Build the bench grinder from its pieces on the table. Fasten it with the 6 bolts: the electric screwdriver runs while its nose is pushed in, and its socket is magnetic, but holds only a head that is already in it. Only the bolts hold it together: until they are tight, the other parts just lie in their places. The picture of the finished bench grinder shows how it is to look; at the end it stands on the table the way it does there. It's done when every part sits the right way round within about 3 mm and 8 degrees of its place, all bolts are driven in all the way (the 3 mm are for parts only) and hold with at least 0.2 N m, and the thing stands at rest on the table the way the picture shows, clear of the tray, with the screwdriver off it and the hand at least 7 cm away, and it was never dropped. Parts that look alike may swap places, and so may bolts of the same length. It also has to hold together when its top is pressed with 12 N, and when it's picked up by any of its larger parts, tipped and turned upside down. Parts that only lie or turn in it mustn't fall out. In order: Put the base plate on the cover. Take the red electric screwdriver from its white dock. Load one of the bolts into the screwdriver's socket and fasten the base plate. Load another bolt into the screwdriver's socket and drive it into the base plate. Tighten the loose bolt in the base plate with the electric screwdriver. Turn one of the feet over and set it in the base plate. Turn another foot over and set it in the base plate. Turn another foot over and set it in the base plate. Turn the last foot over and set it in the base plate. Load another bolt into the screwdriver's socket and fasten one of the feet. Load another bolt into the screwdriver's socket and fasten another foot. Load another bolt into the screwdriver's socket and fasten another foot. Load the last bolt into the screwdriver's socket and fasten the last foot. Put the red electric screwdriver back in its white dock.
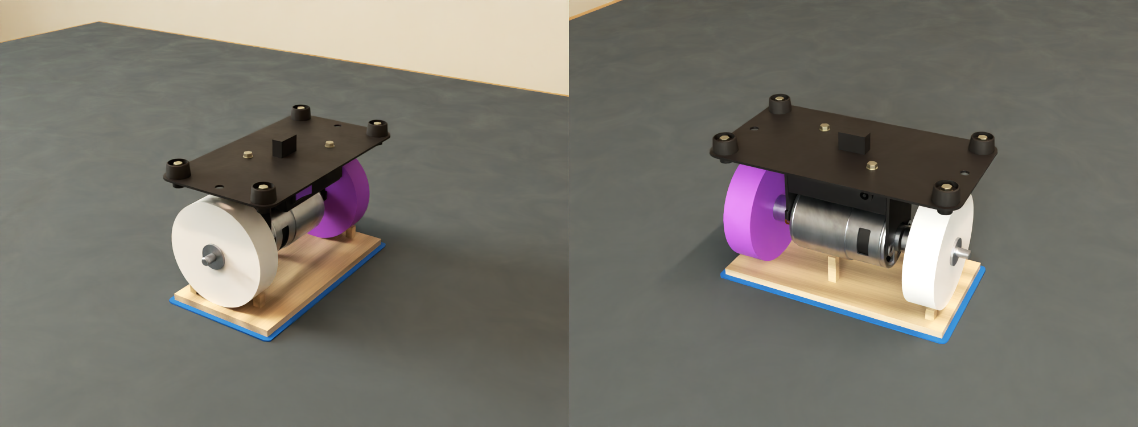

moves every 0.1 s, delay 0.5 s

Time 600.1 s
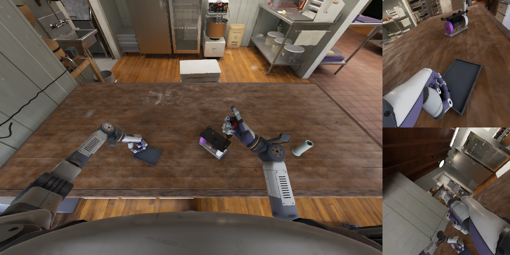C552 R527594327402481490493484599000t567595580i522539573m505532559r489530556l472539569e577632230 L423674342518593468414499449000t519461605i520446606m506456569r490459562l479460556e389606272 E500552

Lm500499498r500499498l500499498
Lm500499498
hold
Lr500499499
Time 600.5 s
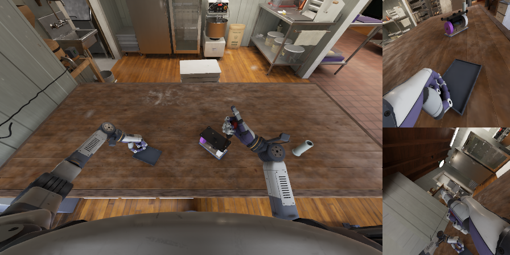C552 R527594327402481490493484599000t567595580i522539573m505532559r489530556l472539569e577632230 L423674342518593468414499449000t519460605i519447606m506456566r490458558l478459553e389606272 E500552

hold
Li500502500
L500503499t500492497i501506498m500500502r500501501l501501501
L500500499t501487493i502511494
L500498499t501485492i502512493m500500501r500500501
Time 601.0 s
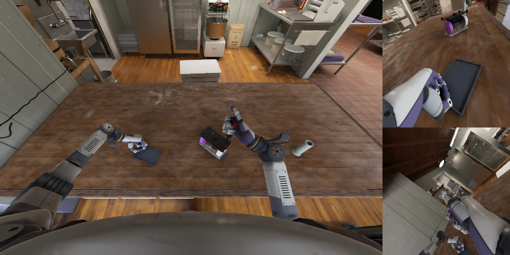C552 R527594327402481490493484599000t567595580i522539573m505532559r489530556l472539569e577632230 L423674342518593468414499449000t519460605i520447606m506455563r490457556l478458551e389606272 E500552

L500495499t501484490i502513492m500500499r500499500
L500494499r500499499l500499499
L500495500i502513492
L500497500t501485490
